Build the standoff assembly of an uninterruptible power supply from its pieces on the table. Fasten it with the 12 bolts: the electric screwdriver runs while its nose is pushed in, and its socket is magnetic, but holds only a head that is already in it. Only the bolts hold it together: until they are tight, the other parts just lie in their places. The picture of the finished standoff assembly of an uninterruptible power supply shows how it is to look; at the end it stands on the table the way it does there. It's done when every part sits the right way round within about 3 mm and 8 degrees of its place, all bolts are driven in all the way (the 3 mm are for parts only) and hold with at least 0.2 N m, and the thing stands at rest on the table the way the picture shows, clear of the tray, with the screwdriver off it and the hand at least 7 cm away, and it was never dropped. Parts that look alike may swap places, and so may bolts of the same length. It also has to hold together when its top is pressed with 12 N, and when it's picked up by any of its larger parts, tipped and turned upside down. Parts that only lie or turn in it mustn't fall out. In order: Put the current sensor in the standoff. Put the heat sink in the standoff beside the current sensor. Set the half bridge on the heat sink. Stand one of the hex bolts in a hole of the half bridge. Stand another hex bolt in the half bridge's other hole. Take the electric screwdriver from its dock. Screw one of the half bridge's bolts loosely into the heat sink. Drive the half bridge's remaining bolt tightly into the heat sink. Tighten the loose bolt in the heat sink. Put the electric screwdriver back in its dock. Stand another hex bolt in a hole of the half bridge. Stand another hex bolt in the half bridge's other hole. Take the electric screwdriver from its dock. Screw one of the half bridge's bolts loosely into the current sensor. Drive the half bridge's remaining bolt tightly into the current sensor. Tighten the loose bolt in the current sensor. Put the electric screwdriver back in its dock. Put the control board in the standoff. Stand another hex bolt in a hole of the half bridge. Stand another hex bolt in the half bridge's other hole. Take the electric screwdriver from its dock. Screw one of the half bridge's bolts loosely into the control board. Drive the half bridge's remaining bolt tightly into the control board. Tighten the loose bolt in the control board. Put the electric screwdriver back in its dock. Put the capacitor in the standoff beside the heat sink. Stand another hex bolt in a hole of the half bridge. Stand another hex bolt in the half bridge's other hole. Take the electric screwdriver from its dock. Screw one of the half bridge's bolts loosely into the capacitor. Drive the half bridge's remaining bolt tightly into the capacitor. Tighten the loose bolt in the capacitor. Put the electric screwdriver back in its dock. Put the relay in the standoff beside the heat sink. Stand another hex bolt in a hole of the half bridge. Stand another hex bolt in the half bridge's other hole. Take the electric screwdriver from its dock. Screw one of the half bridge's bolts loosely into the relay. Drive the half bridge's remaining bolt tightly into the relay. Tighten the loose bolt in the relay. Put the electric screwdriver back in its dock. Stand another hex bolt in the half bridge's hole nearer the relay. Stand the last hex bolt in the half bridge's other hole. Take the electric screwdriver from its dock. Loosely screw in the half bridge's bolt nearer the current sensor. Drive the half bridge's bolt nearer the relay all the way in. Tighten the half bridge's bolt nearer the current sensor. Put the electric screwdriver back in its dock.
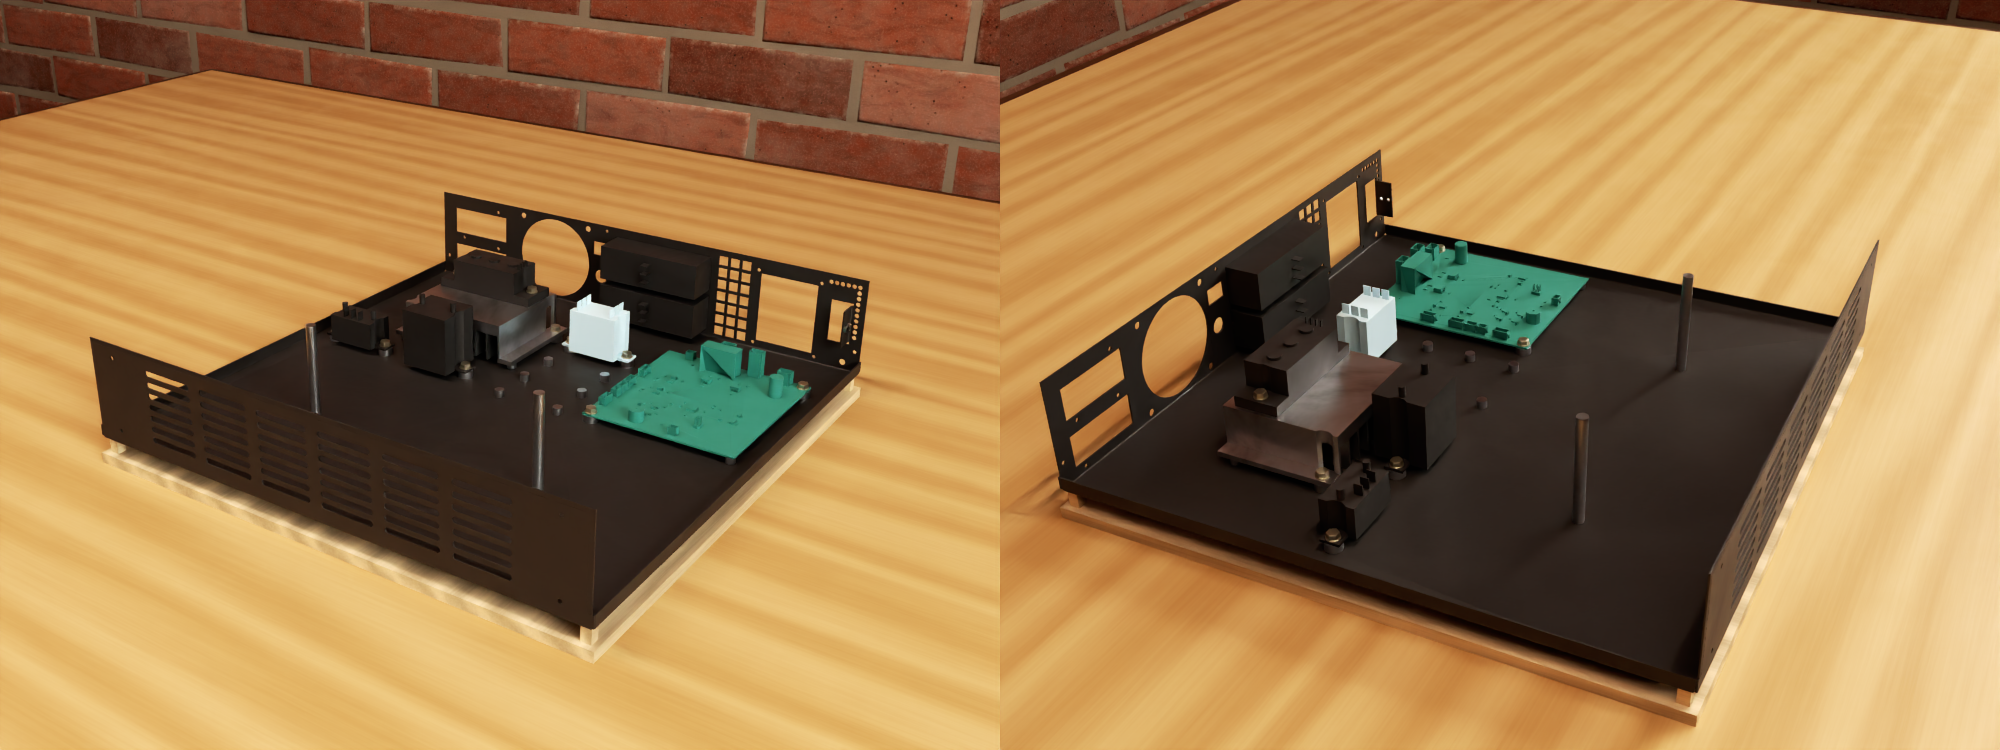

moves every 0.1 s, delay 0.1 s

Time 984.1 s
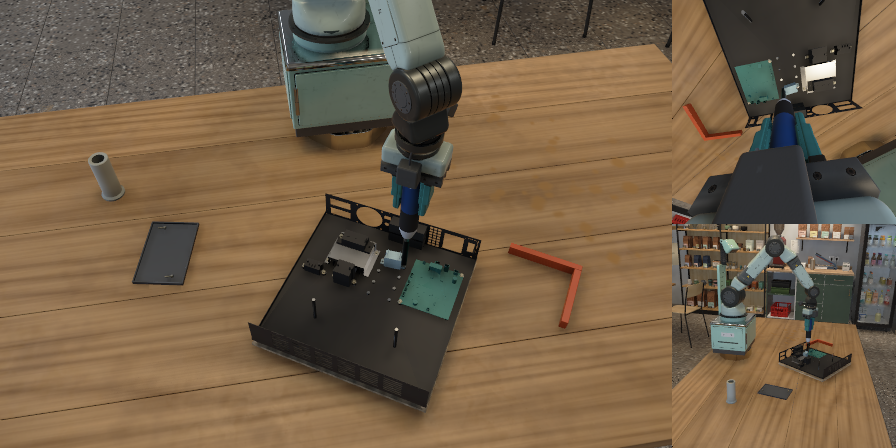C550 R528674410500600501408499540032e502556459

R503491498
R503484498
R501480500
R496480502
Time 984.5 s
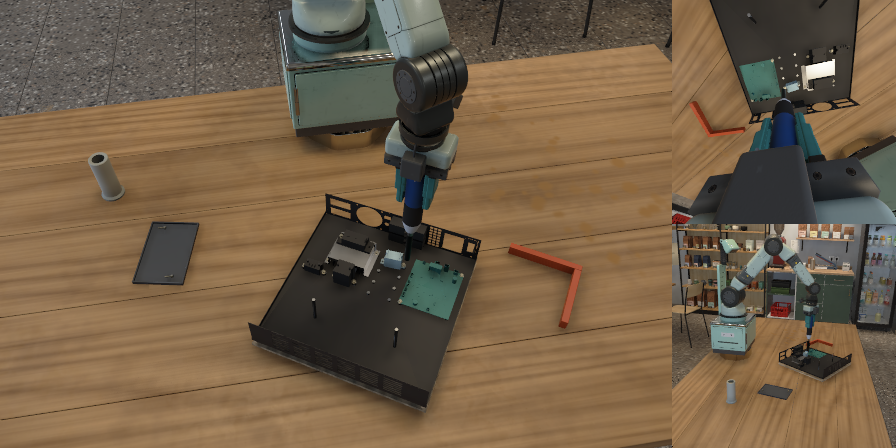C550 R529669410500600501408499540032e502554461

R486483505
R471486511
R460489516
R454492518
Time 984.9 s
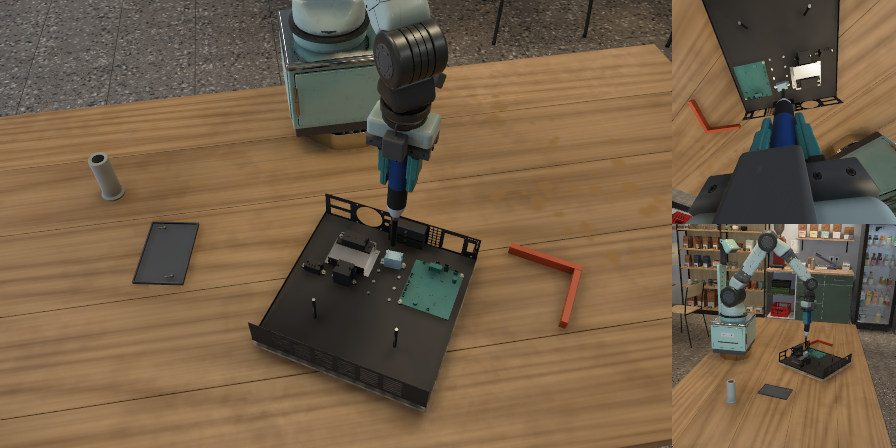C550 R520662413500600501408500540032e498549467

R454495517
R460497515
R468500512
R479506508
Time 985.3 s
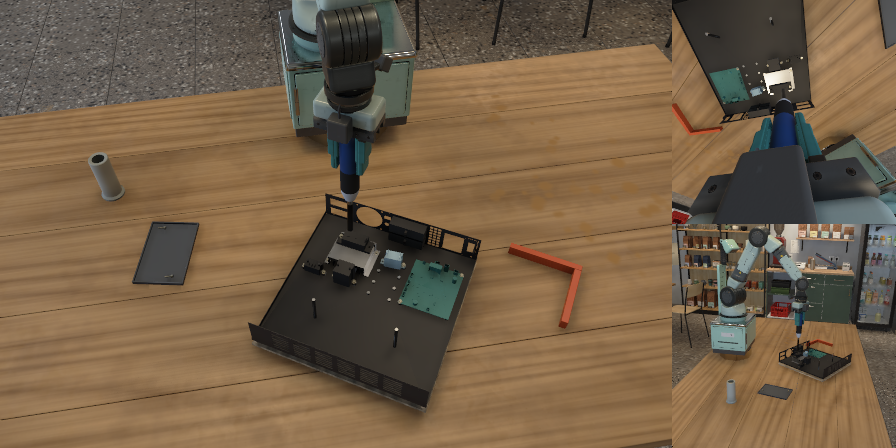C550 R502661420500600501408500540032e490545476

R490508504
R496504502
hold
hold
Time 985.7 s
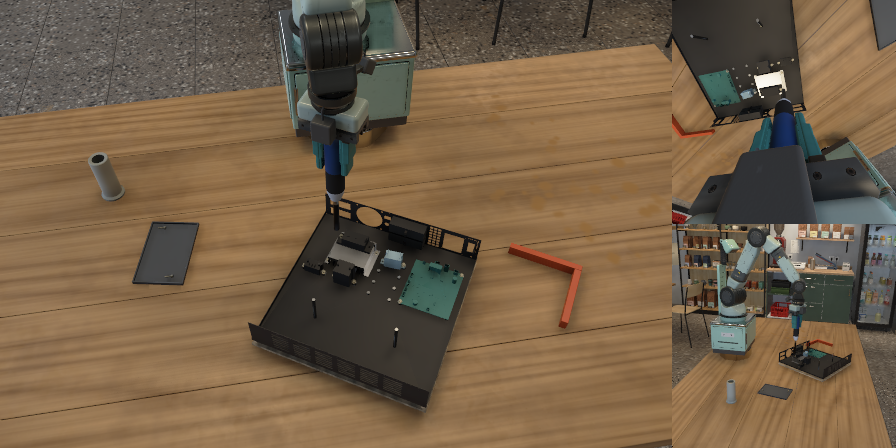C550 R497663422500600502408500540032e488545476

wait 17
R501500500
R502502500
R502503499
R502503499
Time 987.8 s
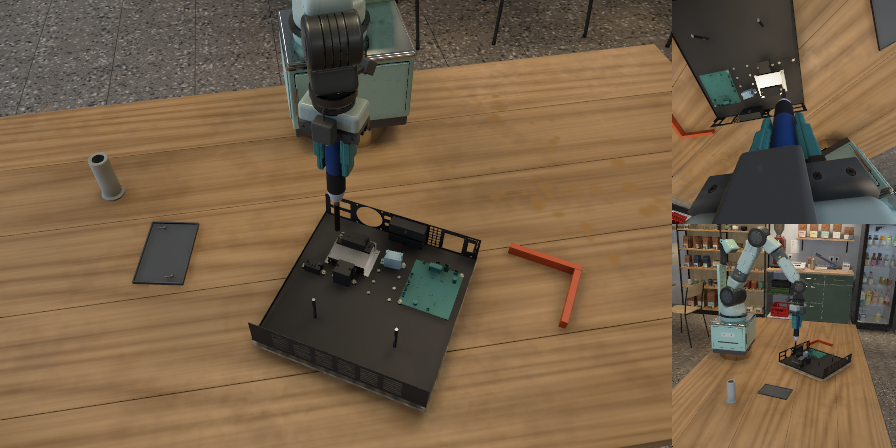C550 R498664422500600501408500540032e488545475

R502503499
R502503500
R501503500
R501502499
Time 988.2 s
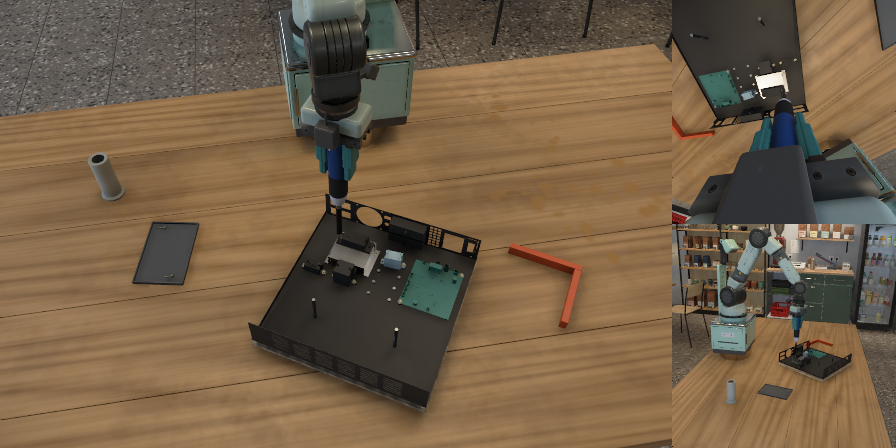C550 R499666422500600501408499540032e488546474

R501501499
R500501500
R500501500
R501501500
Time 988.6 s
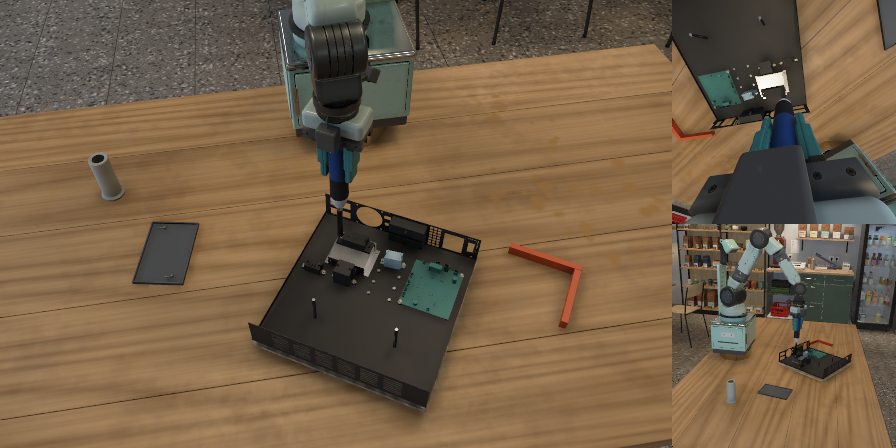C550 R499667422500600502408499540032e488546473

hold
R500500500
R500500500
R500499500
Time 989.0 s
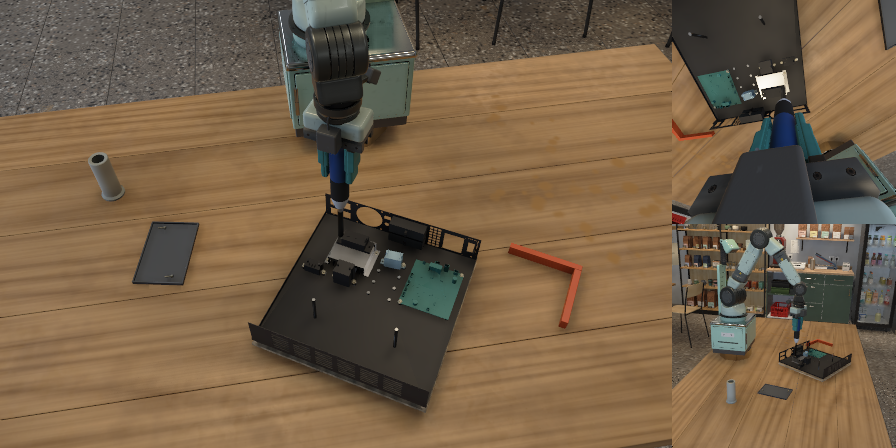C550 R499667422500600501408500540032e488546473

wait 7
R500500500
R500501500
R499501500500491500500
R498501501500479500500
R499501502500472500500
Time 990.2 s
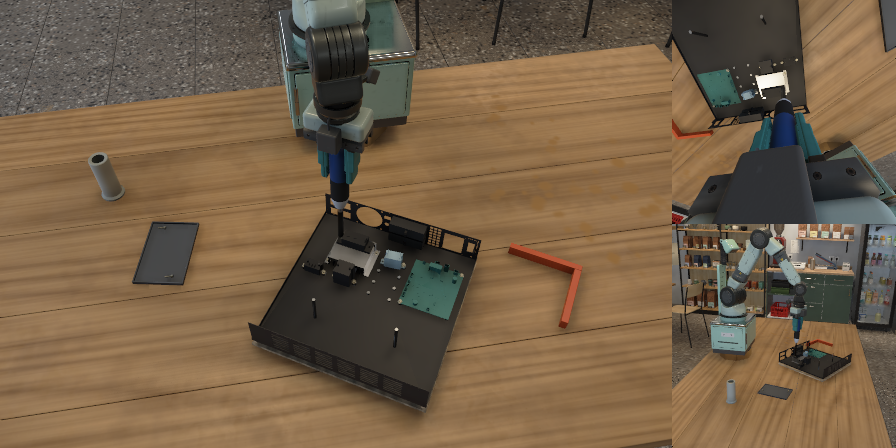C550 R499667421500600502406500535032e488546472

R500501502500470501500
R502501501500470501500
R503501500501470500500
R502501499501470500500
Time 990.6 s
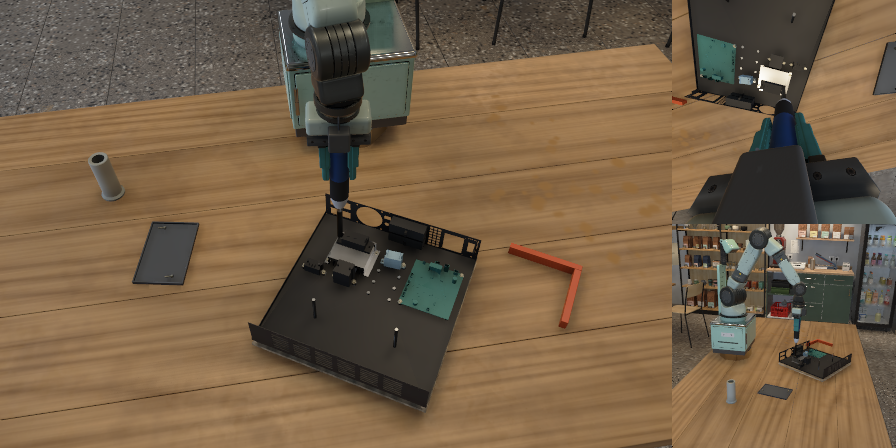C550 R499667422499600501400499491032e486547473

R501501498500471500500
R500501497500470499500
R498501497500469499500
R498501498499470500500
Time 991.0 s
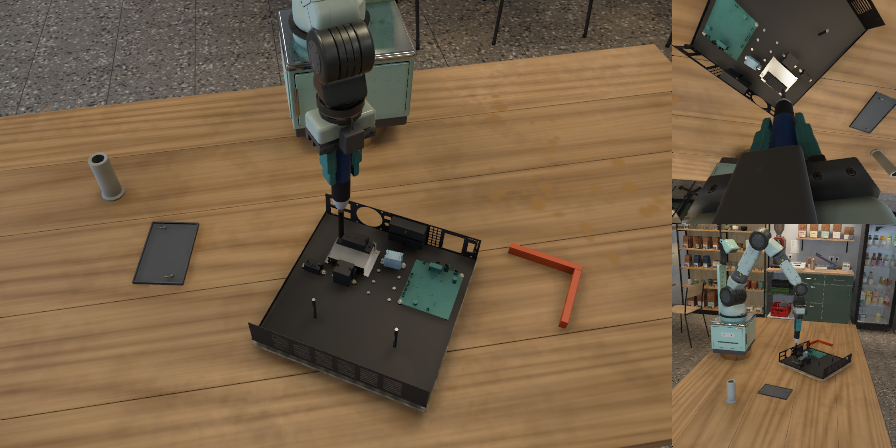C550 R500667421499600502415500448032e482548471

R498501500499471500500
R498501502500470500500e488503499
R498501502500470500500
R500501502500470501500
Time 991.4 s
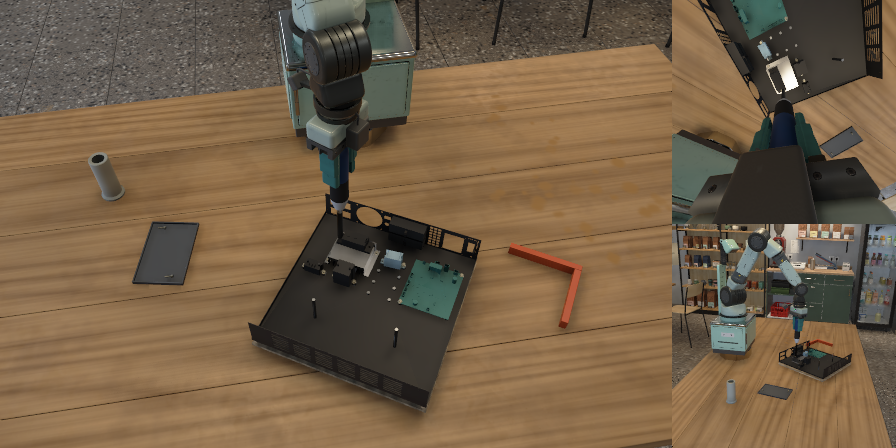C550 R499667421499600501447500416032e477549471

R501501501500470501500
R501501500500479500500
hold
hold
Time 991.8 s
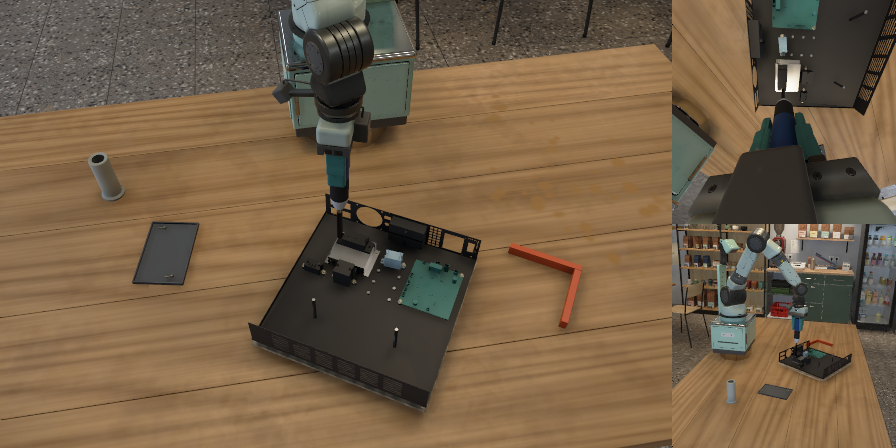C550 R499667421499600500484500401032e474549471

hold
hold
R500501500500499500500
R499501501500493500500
R498501502500487500500
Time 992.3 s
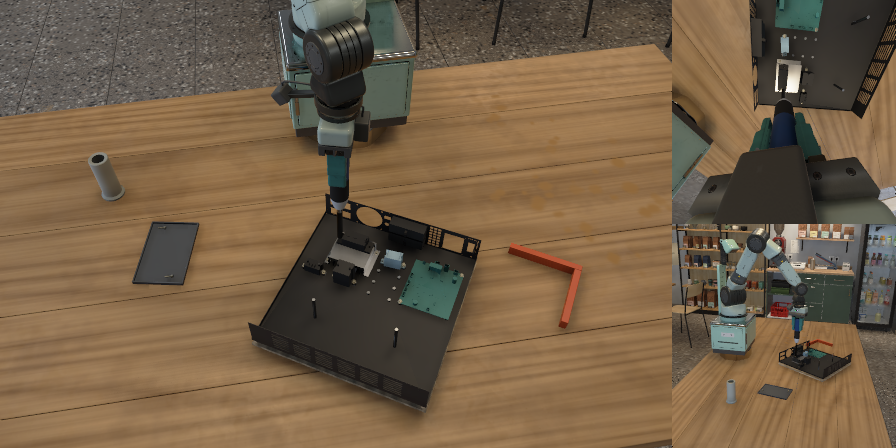C550 R499667421499600500488500401032e474549471

R499501502501484500500
R501501502501483501500
R503501502501483501500
R503502501501483500500
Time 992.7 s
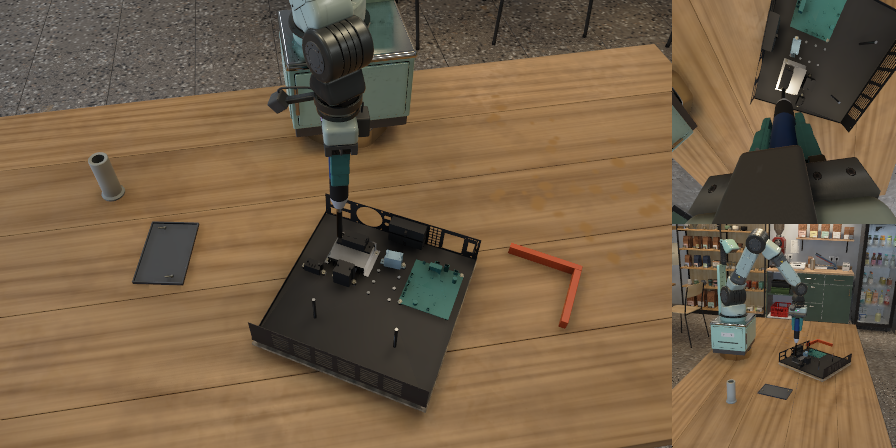C550 R499667422498600500513500401032e472550472

R502501498500483500500
R501501497500483499500
R499501496500482499500
R498501497499482499500e488506497
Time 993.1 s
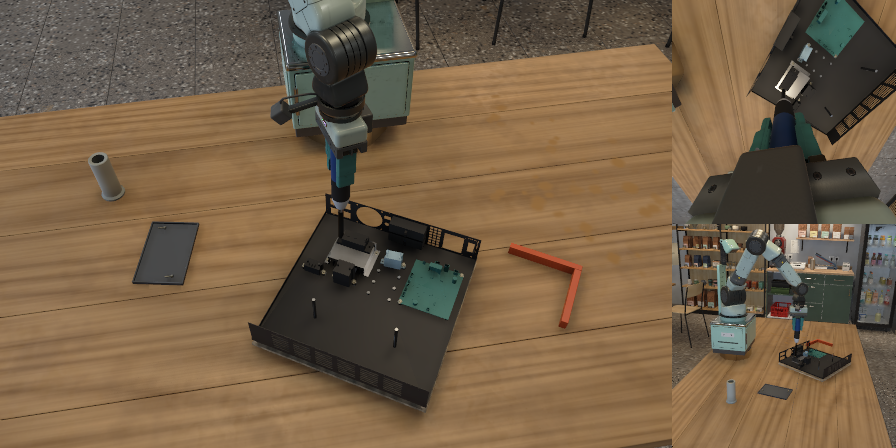C550 R499668421498600500539501408032e470551470

R497501498499483500500
R497501500499483500500
R498501501499483500500
R499501503500483500500
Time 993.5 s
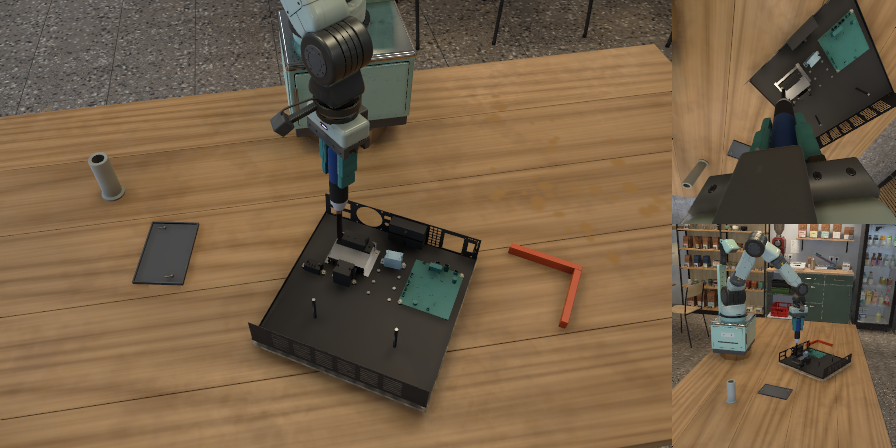C550 R499668421499600499562500422032e465553470

R500501502500482501500
R502501501500483500500
R502501500501490500500
hold
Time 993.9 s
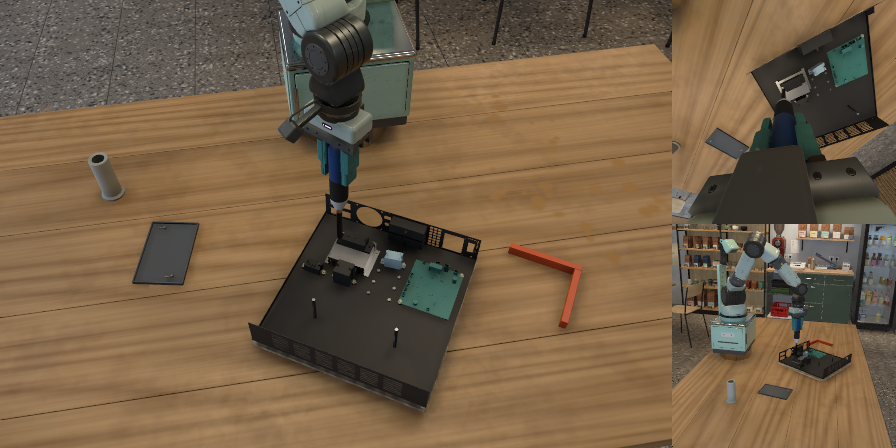C550 R499667421499600499580500440032e463554470

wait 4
R500499500
R500496500
R500494500500500500500
R500493500
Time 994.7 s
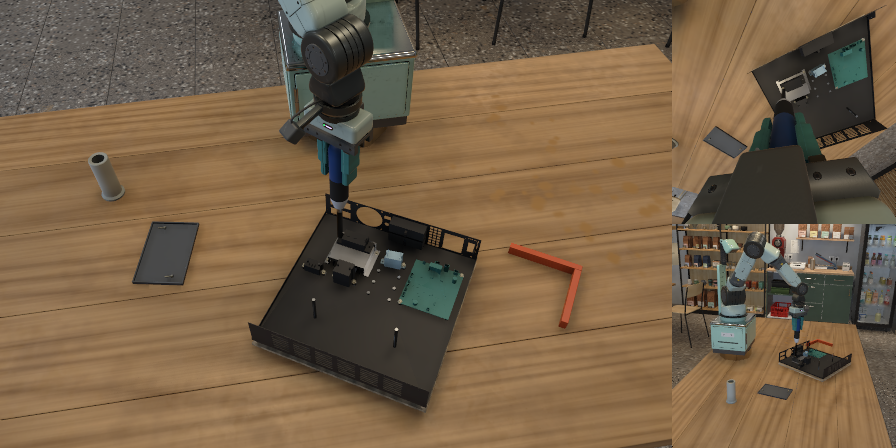C550 R499667421499600500580500441032e462554470

R498493500
R497493501500504500500
R498496501500516500500
R499498500500529500500
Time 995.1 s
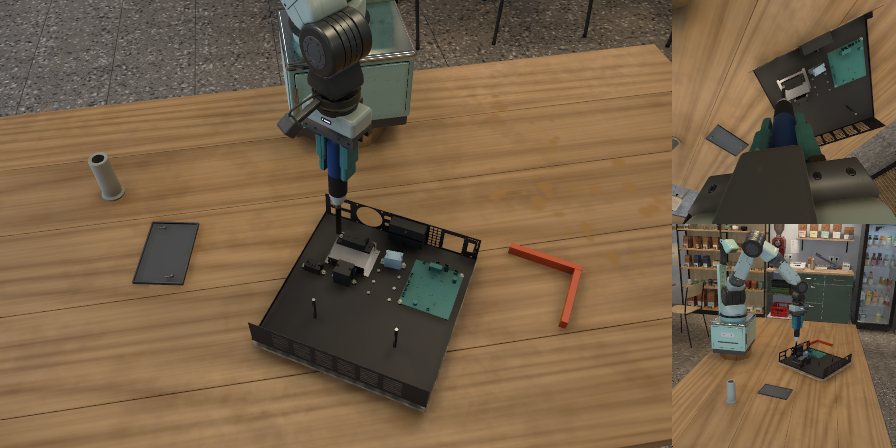C550 R498664421499600499579500439032e462553472

R499499500500534500500
R499498500500535500500
R499498500500535500500
R500498500500534500500
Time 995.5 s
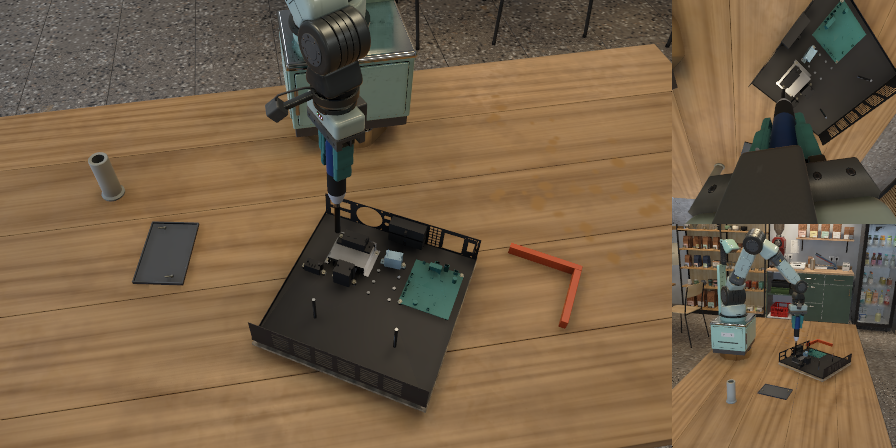C550 R498664422499600500542500409032e468550474

R500499500500533500500
R499499500500534501500e509497501
R499499500500535501500
R499499500500534500500
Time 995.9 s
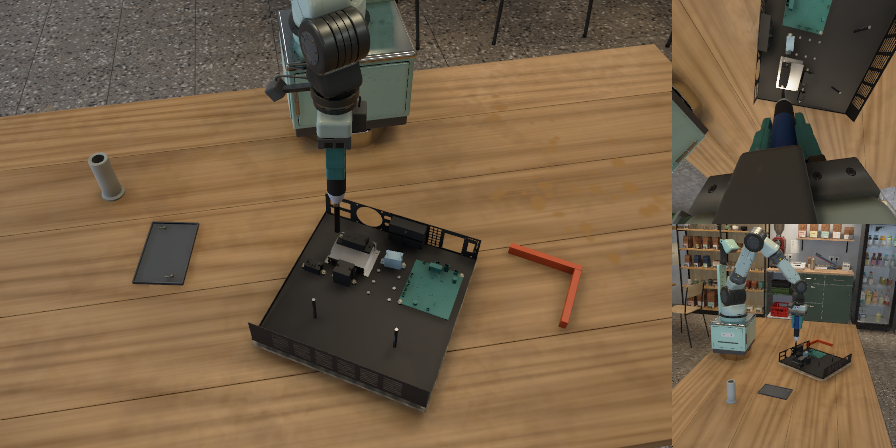C550 R498664422498600500491500400032e473548474

R500498500500534500500
R500498500500535500500
R499499500500535500500
R499499500500534500500
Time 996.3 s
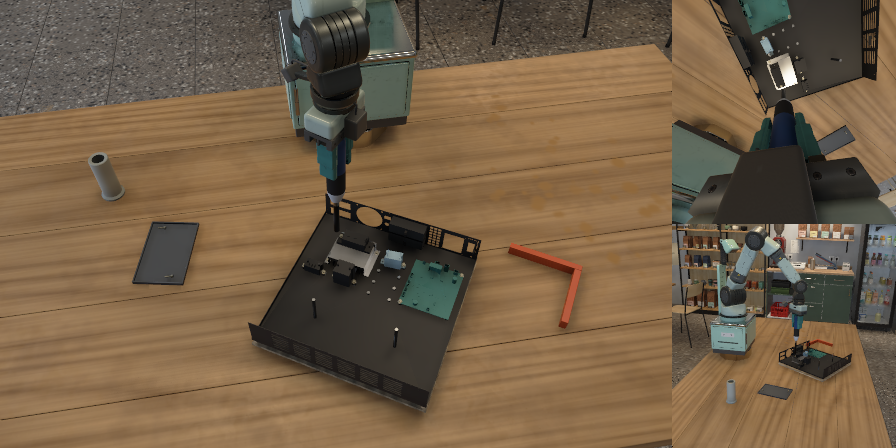C550 R498664422498600501441500419032e478547475

R500498500500534500500
R500498500500535500500
R499499500500534500500
R499499500500534500500
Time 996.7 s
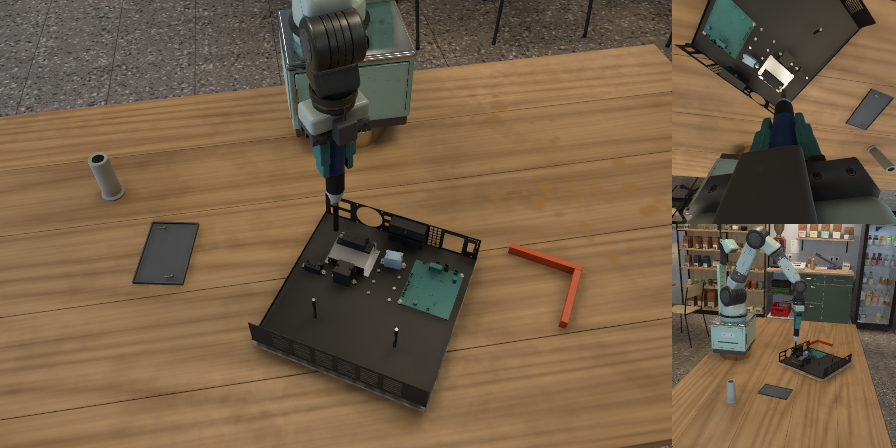C550 R497663422499600502408500460032e482546475

R500499500500534500500
R500499500500534500500
R500499500500534500500
R500499501500531500500
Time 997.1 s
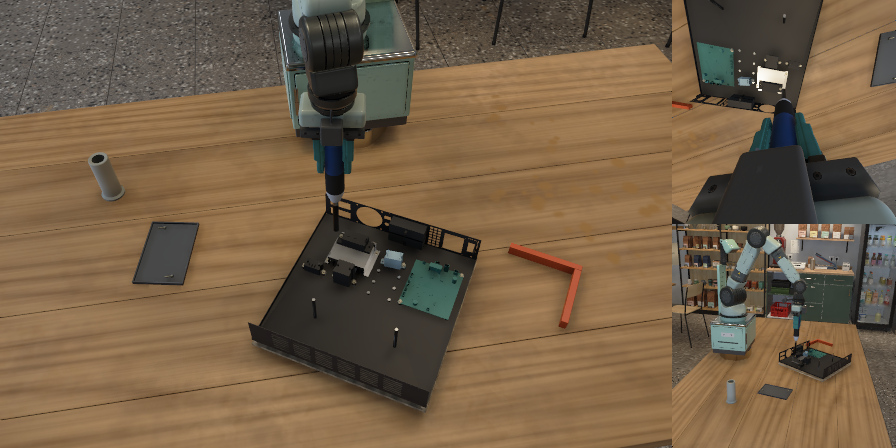C550 R497663422500600502401500511032e485545475

R499499501500518500500
hold
hold
hold
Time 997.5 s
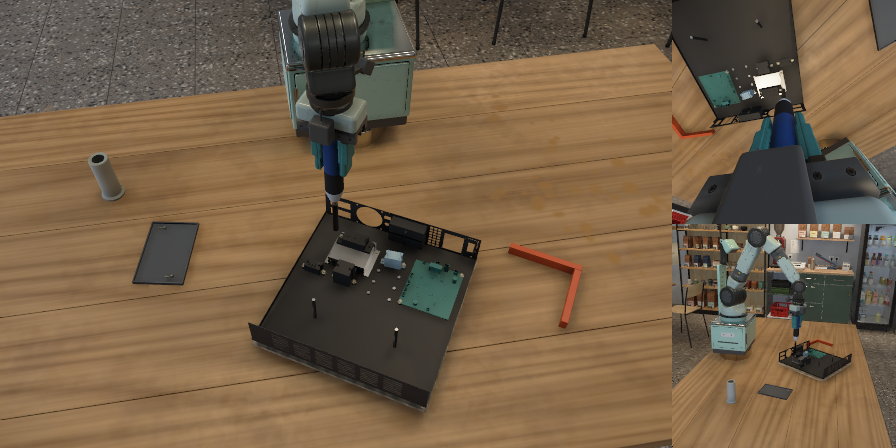C550 R497664422500600502408500540032e487545476

hold
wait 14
R501500499
R502501499
R502502500
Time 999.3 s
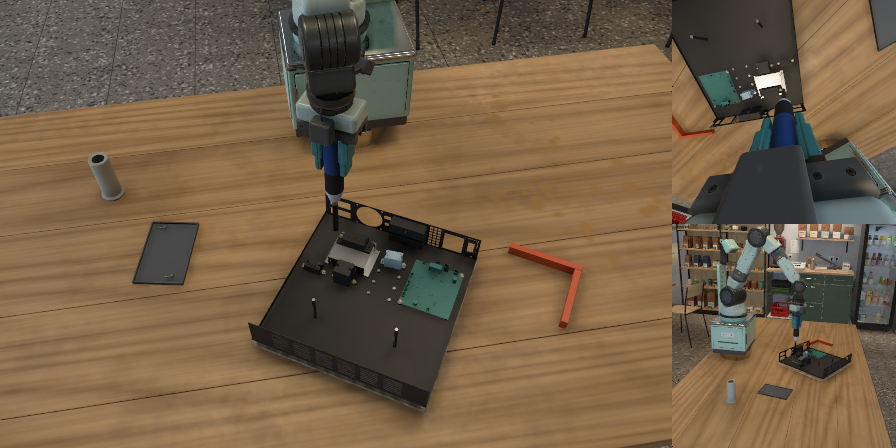C550 R497664422500600502408500540032e487545475

R503503500
R503503500
R502503500
R501503500
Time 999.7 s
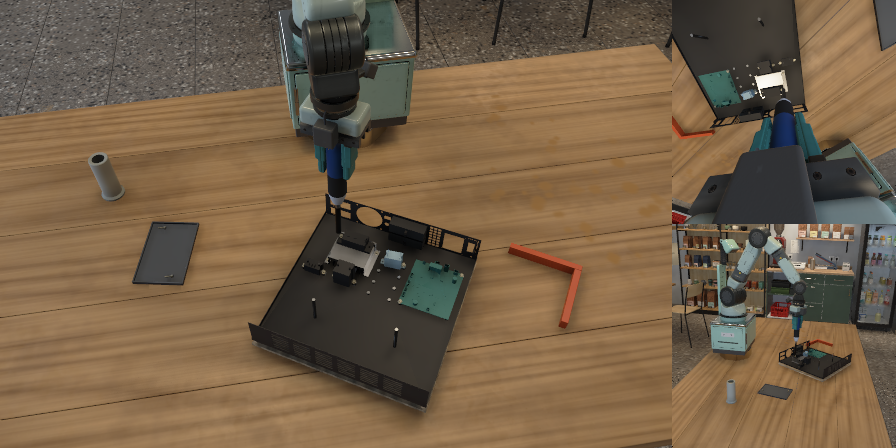C550 R498665422500600502408500540032e488545474

R501502499
R501501499
R501501499
hold
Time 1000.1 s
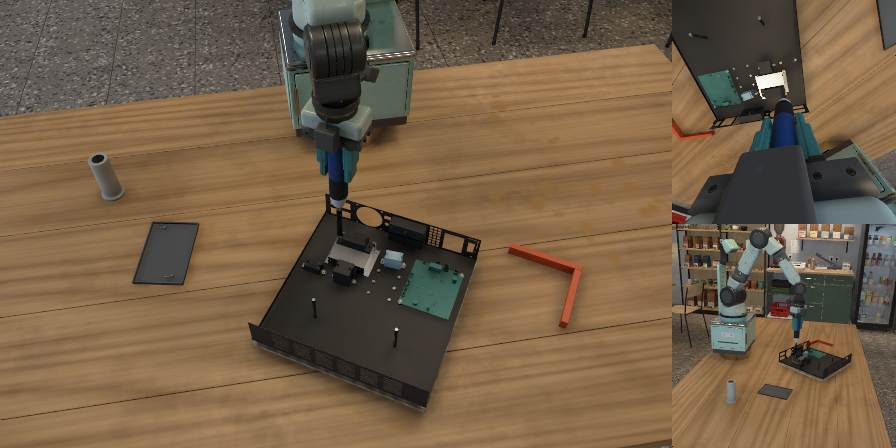C550 R499667421500600502408500540032e488546473

R501500500
R501500500
R501501500
hold
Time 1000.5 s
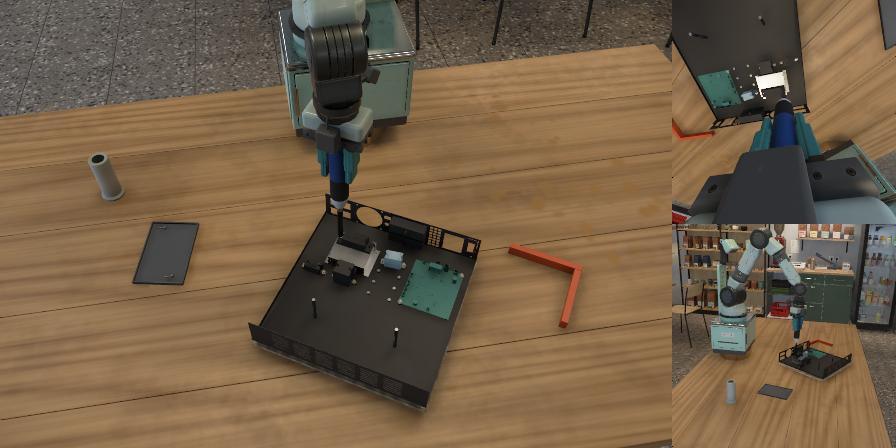C550 R499667421500600502408500540032e488546473

R500500500
R500499500
hold
hold
hold
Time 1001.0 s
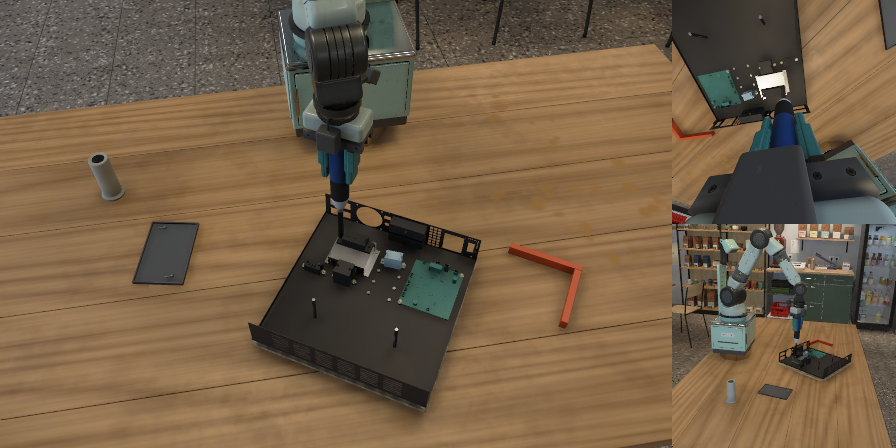C550 R499667421500600502408500540032e488547472

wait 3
R500500500
R500501500
R499501500500492500500
R498501501500480500500
R498501502500473500500
R500502502500470501500
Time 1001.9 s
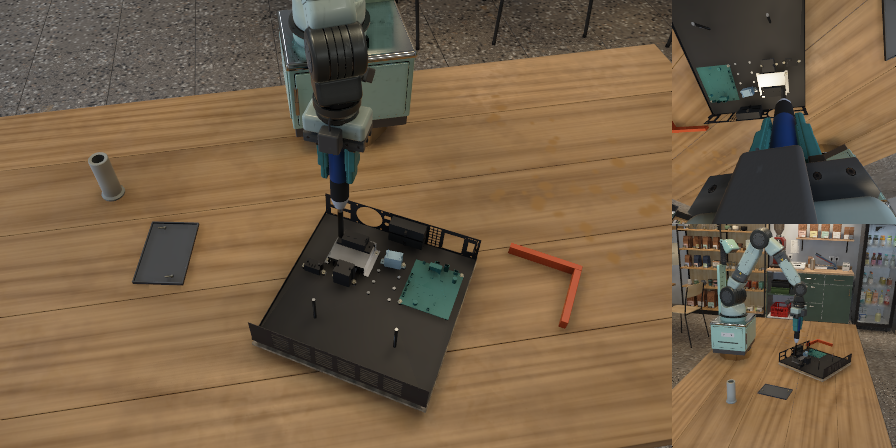C550 R499667421500600502403500526032e487547472

R502502501500470501500
R503501500501470500500
R502501499501470500500
R501501498500471500500
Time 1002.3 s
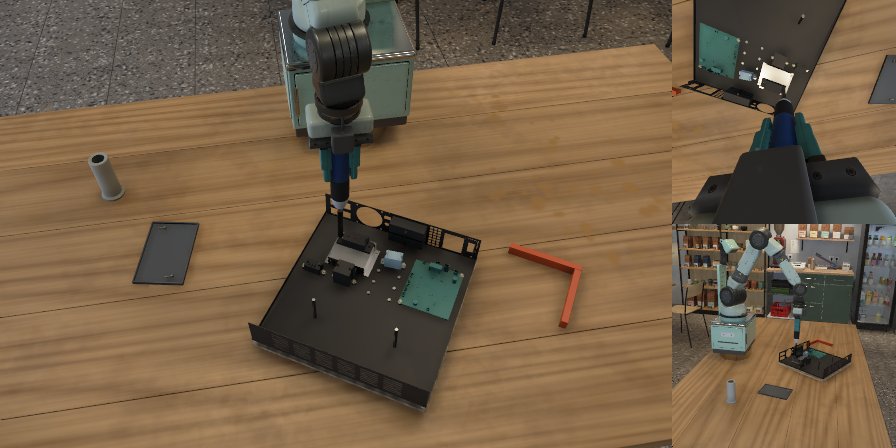C550 R499667422499600501402499481032e485547472

R500501498500470499500
R499501498500470499500
R498501499499470500500
R497501500499471500500
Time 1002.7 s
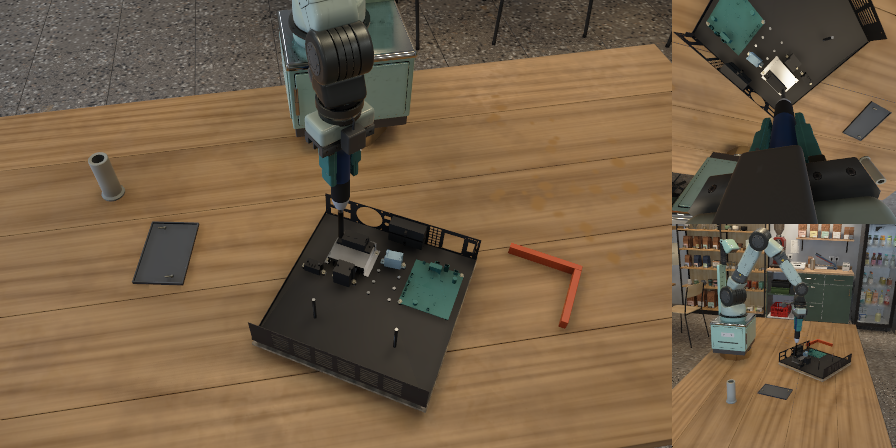C550 R499667421499600502417500444032e481548471

R497501501500470500500e487503499
R498501502500470500500
R500501502500470501500
R501501501500471501500
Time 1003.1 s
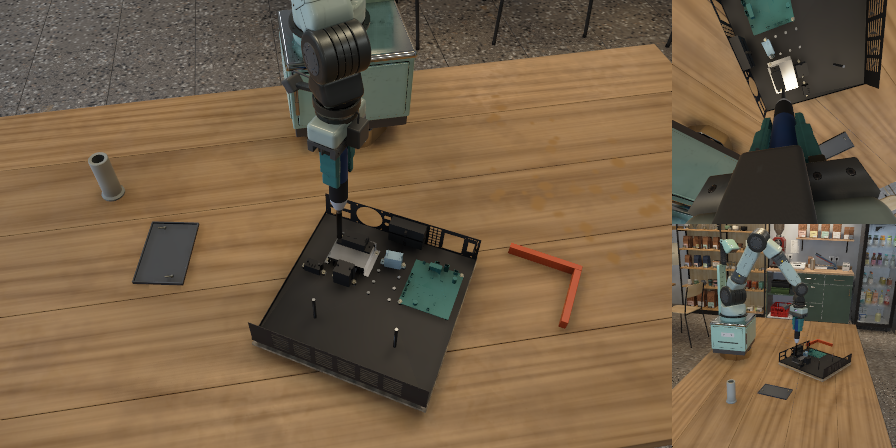C550 R498667421499600500456500410032e476549472

R502501500501478500500
hold
R500501501500498500500
R500501501
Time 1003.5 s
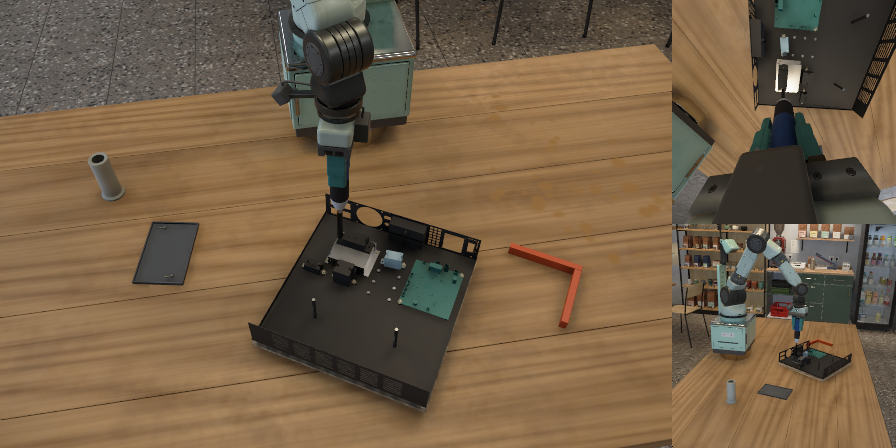C550 R499667421499600500485500401032e474550471

hold
hold
R499501501500494500500
R498501501500487500500
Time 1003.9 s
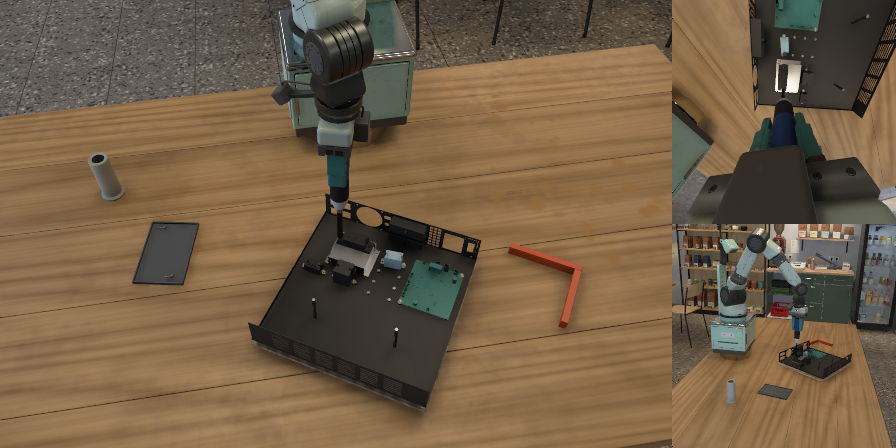C550 R499667421499600500486500401032e474550471

R498501502501484500500
R500501503501483501500
R503501502500483501500
R504501500500482500500
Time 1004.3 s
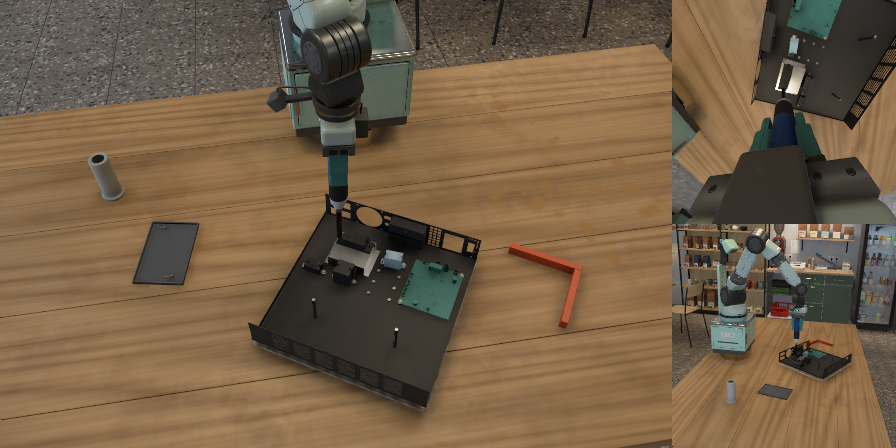C550 R499667422499600500508500400032e471550472

R503501498501482500500
R501501497500483500500
R499501497500483499500
R498501497500483499500
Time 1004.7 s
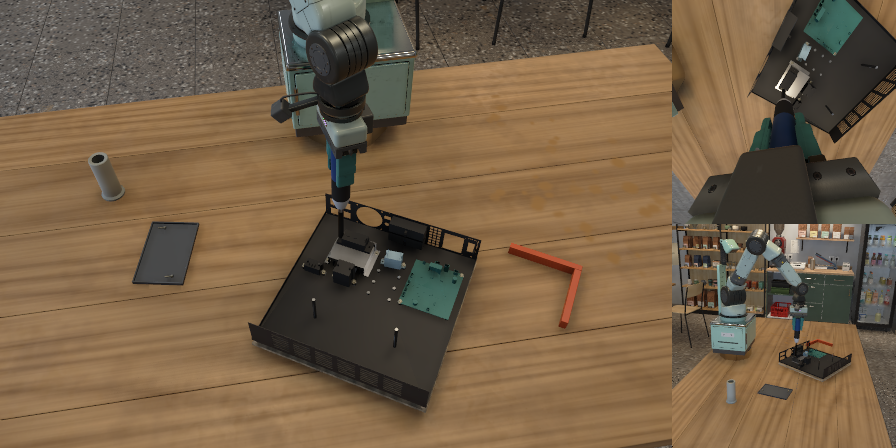C550 R500667421498600500535501406032e470551470

R497501498499482500500e488505499
R497501499499482500500
R497501501499483500500
R498501503500483500500
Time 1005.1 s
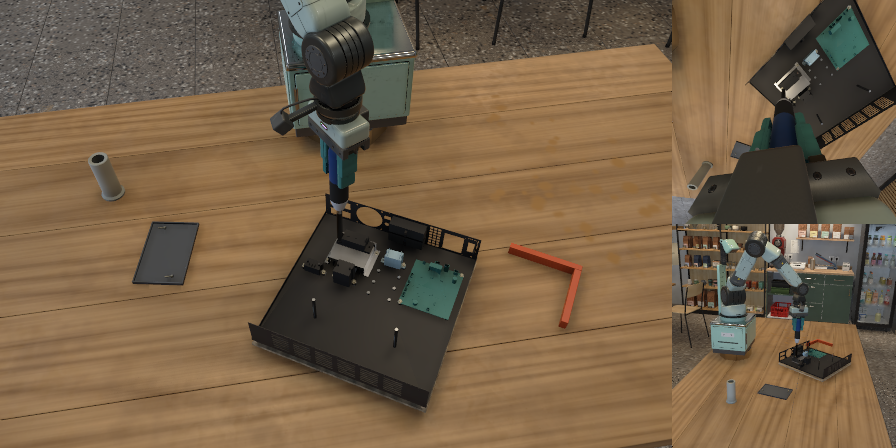C550 R499667420499600500559501419032e464554470

R500501502500482500500
R502501501500483501500
R502501500500489501500
R501501500501496500500
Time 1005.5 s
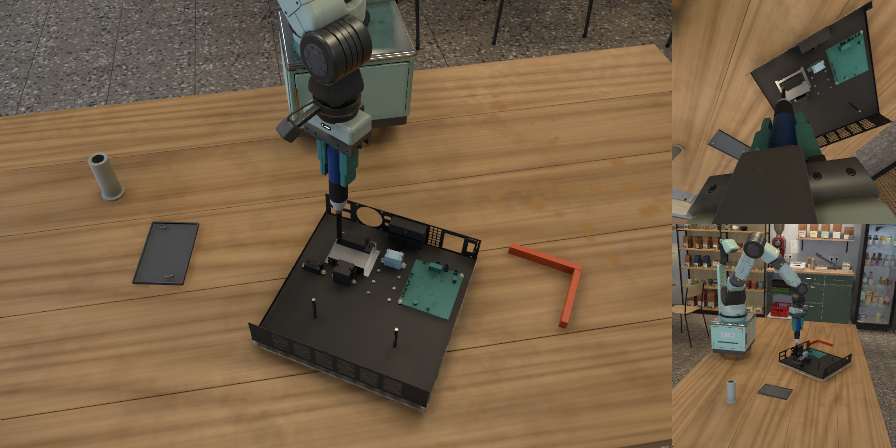C550 R499667421499600499576500435032e462554470

hold
R500501501
hold
hold
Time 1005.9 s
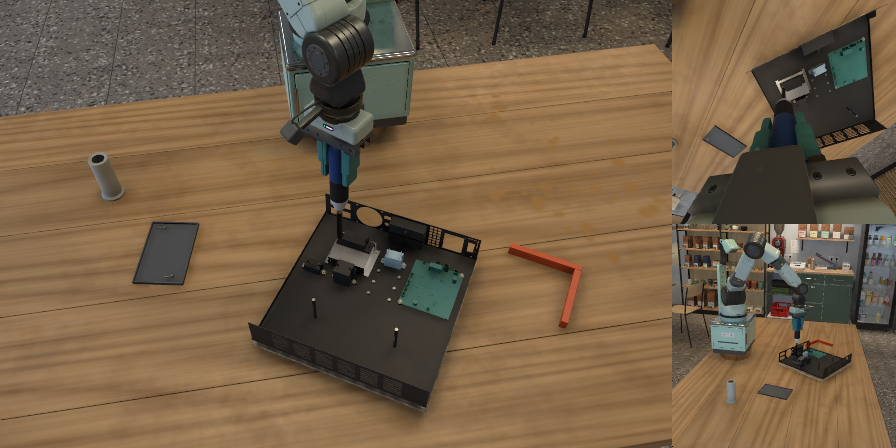C550 R499667421499600499581501441032e462555470

R500499500
R500497501
R500494500
R500493500
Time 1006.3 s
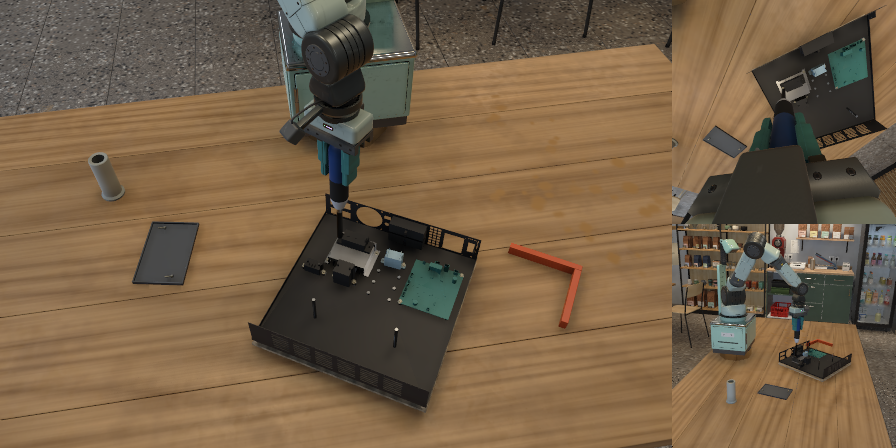C550 R499667421499600500581501441032e461555470

R499493500
R497493501500502500500
R498495501500513500500
R499498501500527500500
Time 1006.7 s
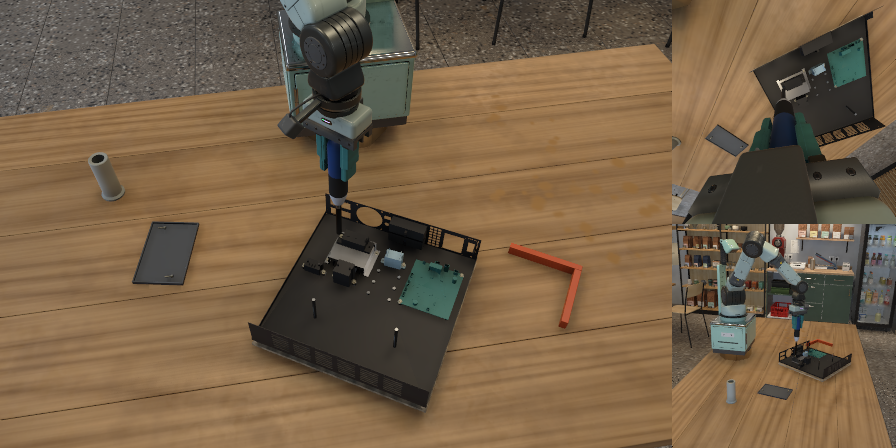C550 R499665421499600500580501440032e461553472

R499499500500533500500
R499498500500535500500
R500498500500535500500
R500499500500535500500
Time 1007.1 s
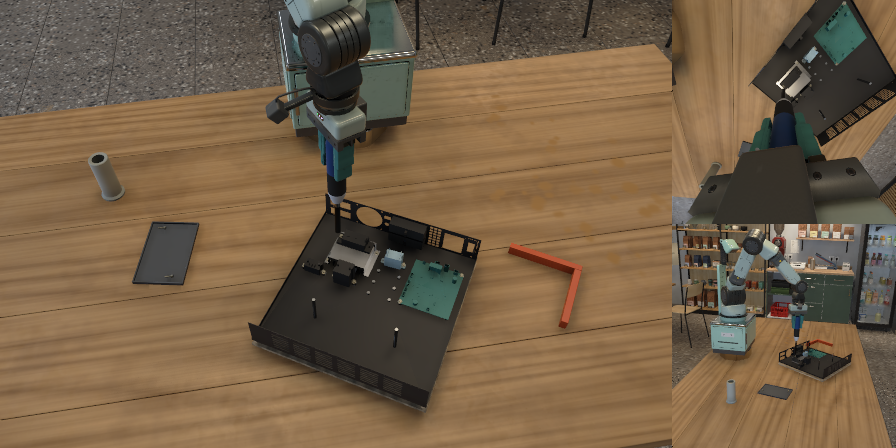C550 R498664422499600500545501411032e467551473

R500499500500534500500
R499498500500534501500
R499498500500535501500
R500499500500534500500
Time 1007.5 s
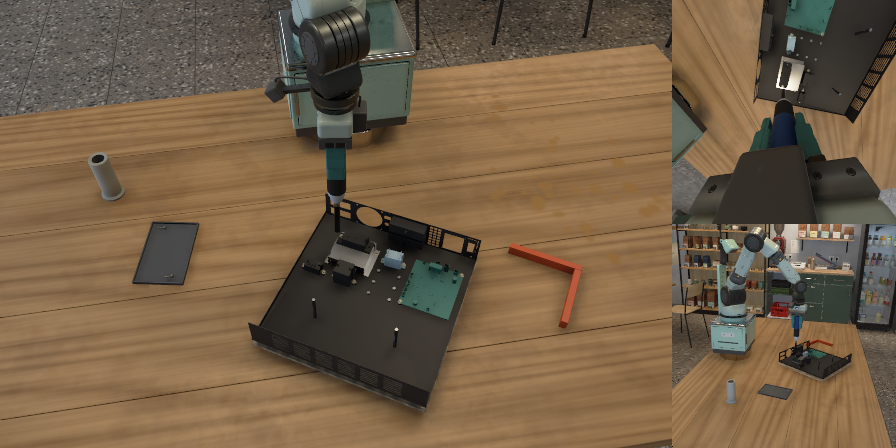C550 R498664422498600501493500400032e473548474

R500499500500534500500
R499499500500534500500e507498501
R499498500500534500500
R500498500500534500500
